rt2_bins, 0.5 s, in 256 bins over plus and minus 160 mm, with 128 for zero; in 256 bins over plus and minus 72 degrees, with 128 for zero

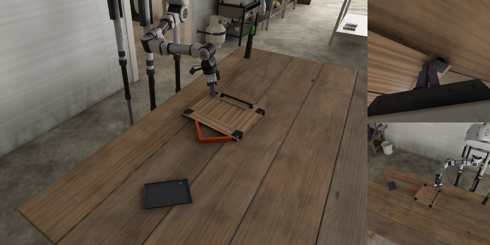R 698 -349 30, 16 12 -98, -58 82 0, 5. Base. Camera 1186 -1348 672, -44 66 -60, 83 56 0

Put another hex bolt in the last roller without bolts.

0 128 127 130 128 128 128 244 128 128 128
